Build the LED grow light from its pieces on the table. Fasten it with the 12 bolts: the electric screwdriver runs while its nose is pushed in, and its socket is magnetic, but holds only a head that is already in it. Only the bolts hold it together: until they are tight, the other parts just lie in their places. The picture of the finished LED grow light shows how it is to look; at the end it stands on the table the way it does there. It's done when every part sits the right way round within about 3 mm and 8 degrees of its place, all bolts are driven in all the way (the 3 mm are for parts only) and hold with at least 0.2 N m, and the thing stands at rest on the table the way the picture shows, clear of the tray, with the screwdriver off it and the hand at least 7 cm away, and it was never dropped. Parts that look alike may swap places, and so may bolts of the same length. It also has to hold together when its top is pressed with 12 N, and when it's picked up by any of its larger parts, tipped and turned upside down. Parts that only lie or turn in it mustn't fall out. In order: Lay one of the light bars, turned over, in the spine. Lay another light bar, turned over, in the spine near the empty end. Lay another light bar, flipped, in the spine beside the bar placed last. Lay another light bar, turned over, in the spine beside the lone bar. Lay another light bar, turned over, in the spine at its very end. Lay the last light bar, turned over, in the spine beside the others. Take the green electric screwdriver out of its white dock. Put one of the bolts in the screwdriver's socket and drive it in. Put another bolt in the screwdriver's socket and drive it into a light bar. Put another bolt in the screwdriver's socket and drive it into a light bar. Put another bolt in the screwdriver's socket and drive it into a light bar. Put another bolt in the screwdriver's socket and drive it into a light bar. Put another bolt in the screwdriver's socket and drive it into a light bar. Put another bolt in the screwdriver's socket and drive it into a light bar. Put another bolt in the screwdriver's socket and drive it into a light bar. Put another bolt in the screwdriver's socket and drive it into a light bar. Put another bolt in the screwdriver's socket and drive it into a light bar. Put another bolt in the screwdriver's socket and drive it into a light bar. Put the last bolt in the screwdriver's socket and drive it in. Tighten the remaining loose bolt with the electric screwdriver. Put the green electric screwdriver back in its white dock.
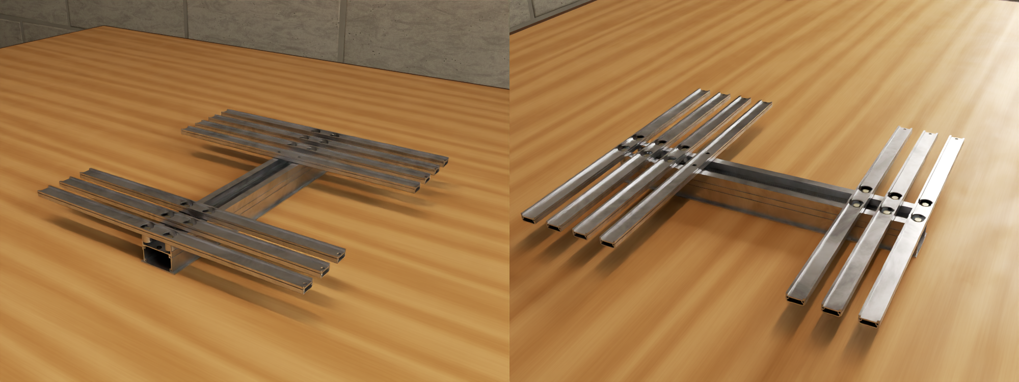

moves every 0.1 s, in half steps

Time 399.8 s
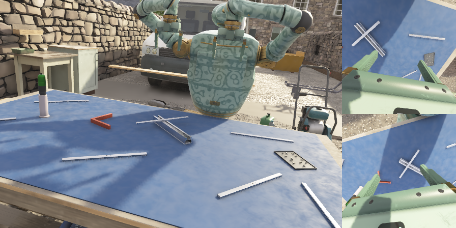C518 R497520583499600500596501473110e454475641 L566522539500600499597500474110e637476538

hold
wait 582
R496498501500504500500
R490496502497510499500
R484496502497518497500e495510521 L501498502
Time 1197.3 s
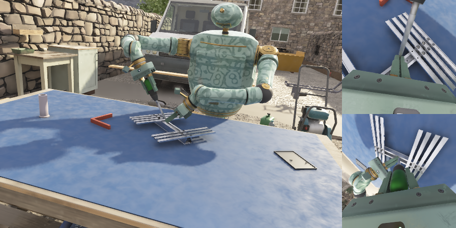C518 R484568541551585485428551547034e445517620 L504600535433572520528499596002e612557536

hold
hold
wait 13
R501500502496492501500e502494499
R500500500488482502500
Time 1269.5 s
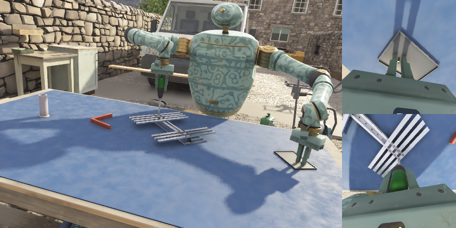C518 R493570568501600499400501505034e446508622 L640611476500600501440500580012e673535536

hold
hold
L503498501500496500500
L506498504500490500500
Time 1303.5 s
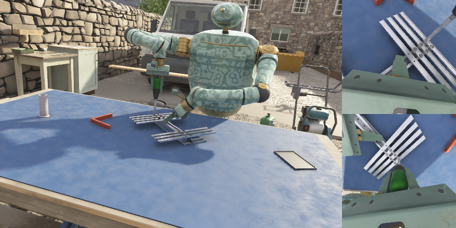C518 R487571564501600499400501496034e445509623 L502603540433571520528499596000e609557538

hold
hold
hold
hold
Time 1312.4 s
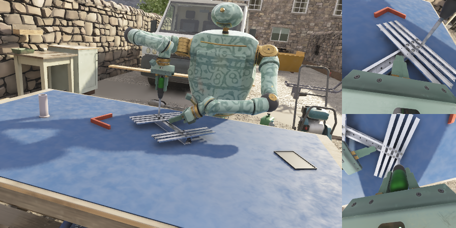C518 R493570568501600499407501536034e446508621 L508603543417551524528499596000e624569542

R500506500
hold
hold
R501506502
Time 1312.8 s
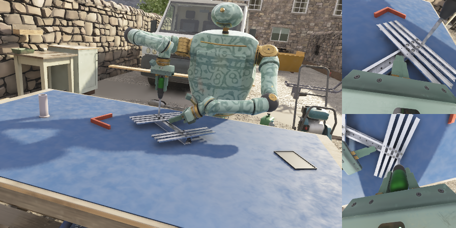C518 R493571568501600499407501536034e446508621 L508603543417551524528499596000e624569542

hold
hold
R500506500
hold
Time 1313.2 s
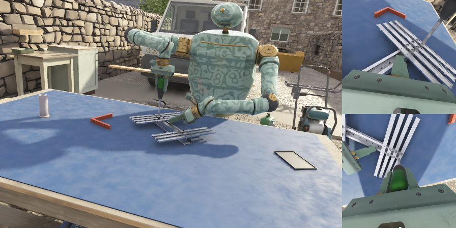C518 R493571568501600499407501536034e446509621 L508603543417551524528499596000e624569542

hold
hold
hold
hold
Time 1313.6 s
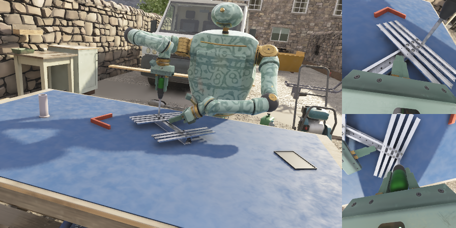C518 R493571568501600499407501536034e446509621 L508603543417551524528499596000e624569542

hold
hold
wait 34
R501500502
R501496502
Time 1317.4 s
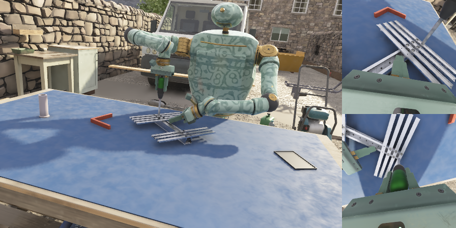C518 R493571568501600499407501536034e446508621 L508603543417551524528499596000e624569542

R500494500
R500492500
R500488500
R503476501
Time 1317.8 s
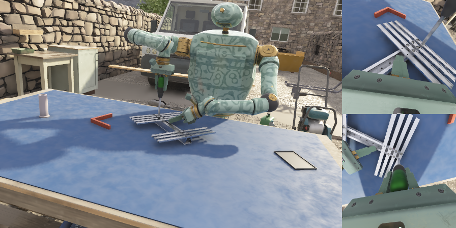C518 R493569568501600499407502536034e446508622 L508603543417551524528499596000e624569542

R501460502
R500440500 L503502501
R500420500 L506498500
R502410499 L514488497
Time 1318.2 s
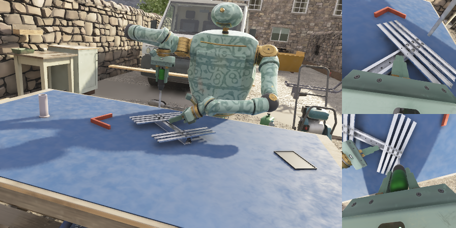C518 R493557568501600499407502536034e446503623 L509603543417551524528499596000e624568542

R502412499 L524468495
R501430502502500499500 L537454490
R501456502 L552446484499500496500
R501480502 L569448478498500488500
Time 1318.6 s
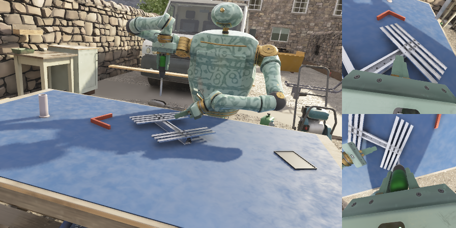C518 R493543568502600499407502536034e448497623 L516594541418552524527499596000e632564538

L586456473493500477500
L595470470490502469540
L602476465490502463540
L606482463491500461535
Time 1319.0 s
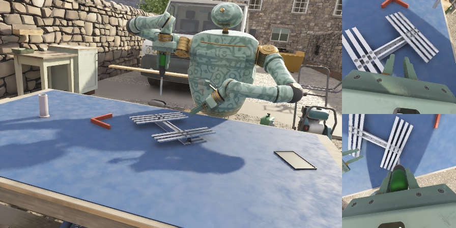C518 R493542568502600499407502536034e448496623 L536587534430569520527500596039e645551531

L607482461489500459500
L607482461489502459500
L609480460488502458500
L608480463490500459500
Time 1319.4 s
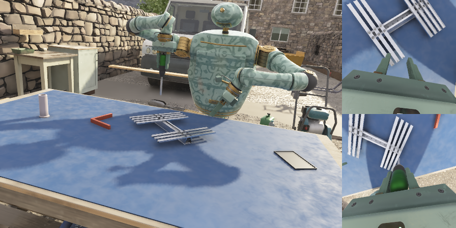C518 R493542568502600499407502536034e448496623 L558583526453587513527500596045e656536529

L610480462490500459500
L611478461488502458500
L611476461488502458500
L606476463489500461500
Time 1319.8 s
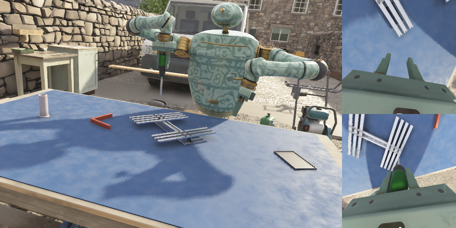C518 R493542568502600499407502536034e448496623 L578579518477597506527500596045e663523529

L595478468491500465500
L570482477494500472500
R500496500 L544488485495500482500
L519496495498500490500
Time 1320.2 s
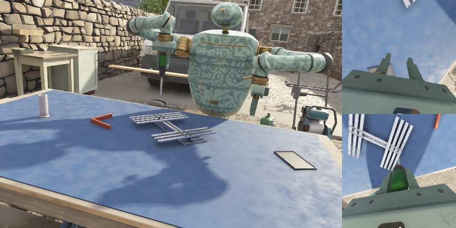C518 R493542568502600499407502536034e448496623 L596575512498600500527500596045e667516531

L508498499
L502498499
hold
hold
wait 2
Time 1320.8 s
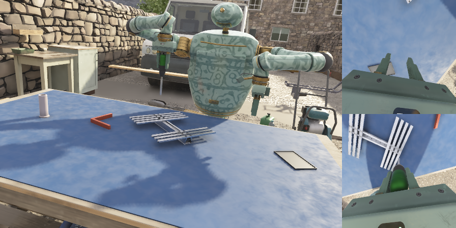C518 R493542568502600499407502536034e448496623 L597574512501600500527500596045e666515531

hold
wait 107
B500497502
B499490505
B498482510
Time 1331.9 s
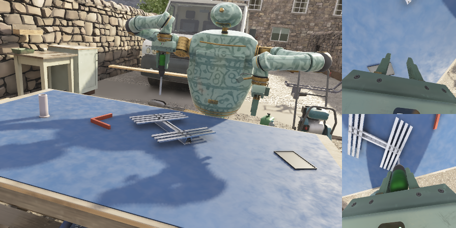C518 R492542568501600500406502535034e446496623 L596575513501600500526500597045e665515532

B497474515
B496467518
B496461522
B496455526
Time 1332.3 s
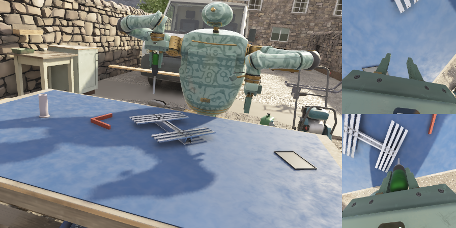C518 R482542569502600500404502530034e435496622 L590574521501600500520500598045e659515543

B495450528
B494446530
B494444531
B495443532
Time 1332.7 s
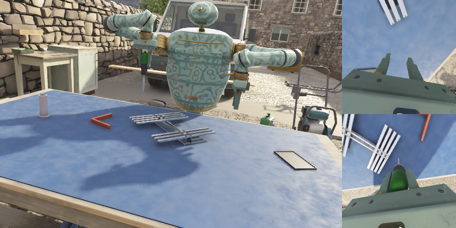C518 R470542570502600500402502522034e417496618 L581574530501600500512500599045e647515559

B495441533
B495443532
B494446530
B495451527
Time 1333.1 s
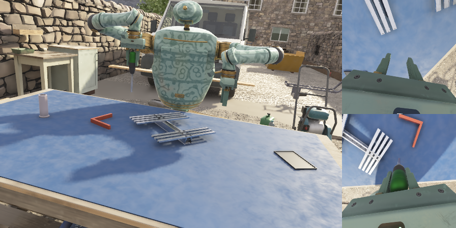C518 R455542570502600500401502513034e398496613 L570574541501600500503500600045e632515576

B496455525
B496461522
B496467519
B497474514
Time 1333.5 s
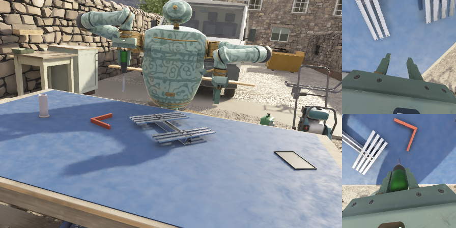C518 R445542569502600500400502506034e385496608 L561574547501600500496500600045e621515587

B498483509
B499491505
hold
hold
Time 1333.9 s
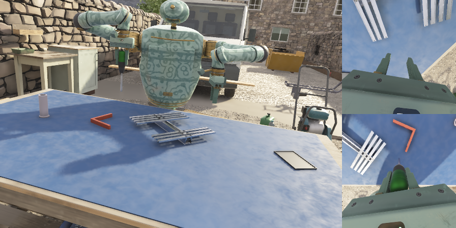C518 R442542568502600500400502504034e381496606 L559575549501600500494500600045e618515589

hold
hold
hold
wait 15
R498498501
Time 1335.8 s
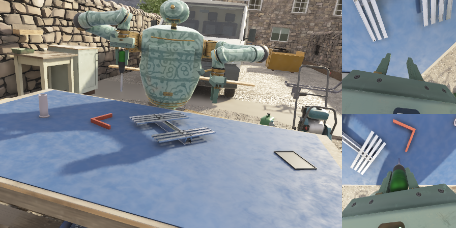C518 R442542568502600500400502504034e381496606 L559574549501600500494500600045e618515589

R491496499
R474496495
R449496490
R424498487
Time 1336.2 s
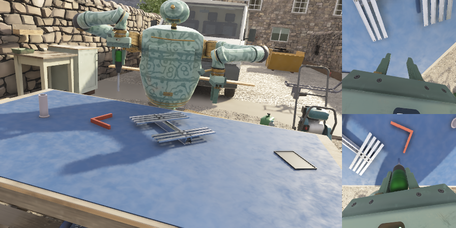C518 R436542567502600500400502504034e379497609 L559575549501600500494500600045e618515589

R403498482
R393498479
R391496478
R393496477
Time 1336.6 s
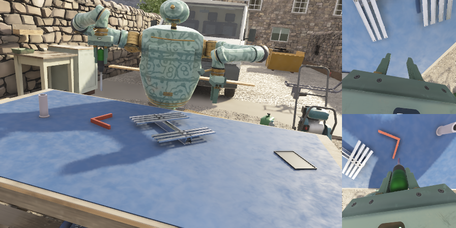C518 R414542562503600500400503504034e373501620 L559574549501600500494500600045e618515589

R393496477
R393498479
R393498479
R391498478
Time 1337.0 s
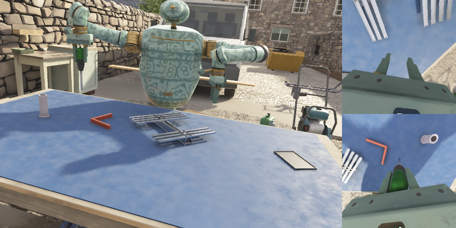C518 R391542557503600500400503504034e370503625 L559574549501600500494500600045e618515589

R391498478
R393498479
R395498478e509486484
R397498478
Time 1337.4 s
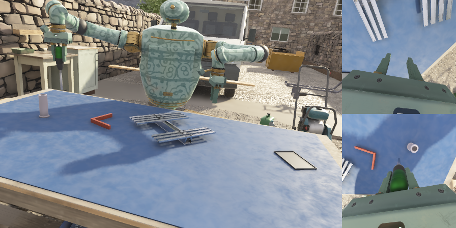C518 R368543553503600501400503504034e371502623 L559574549501600500494500600045e618515589

R404498479
R423502483
R449506490
R473508496
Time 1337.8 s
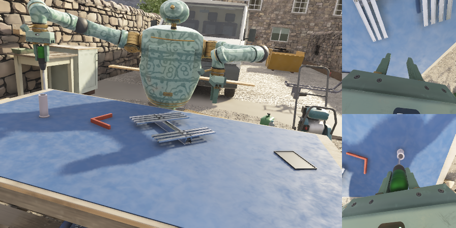C518 R353544549503600500400503504034e374501617 L559574549501600500494500600045e618515589

R491508499
hold
R503498501501500502500
hold
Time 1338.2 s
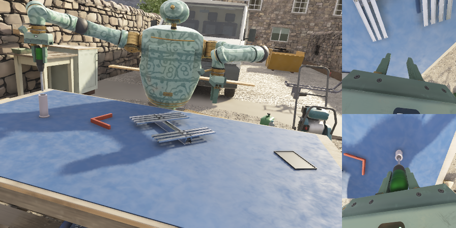C518 R351545549501600500400501504034e374502616 L559574549501600500494500600045e618515589

hold
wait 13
R500498500
hold
R501500502
